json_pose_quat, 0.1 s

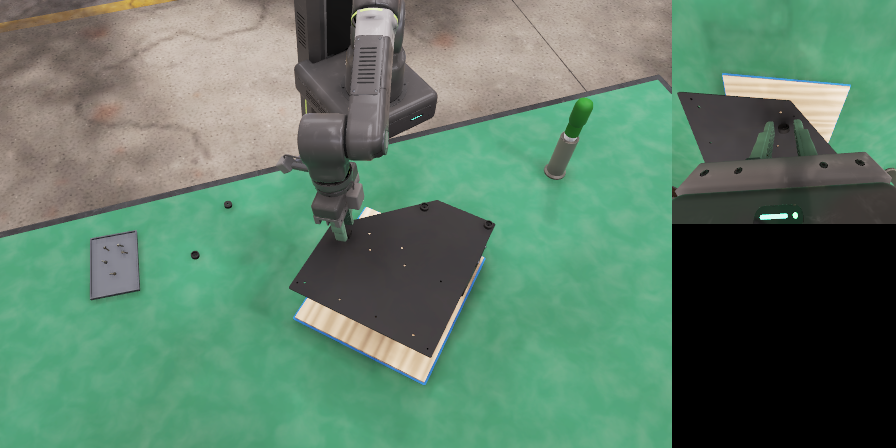R 463 -348 152, 12 10 -99, -63 77 0, 28. Camera 996 -699 1057, -49 31 -81, 53 85 0
{"arm": {"position": [0.463, -0.348, 0.152], "rotation": [0.074, -0.335, 0.939, 0.027], "gripper": 0.028}}

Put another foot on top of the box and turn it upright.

{"arm": {"position": [0.461, -0.350, 0.151], "rotation": [0.109, -0.334, 0.935, 0.039]}}
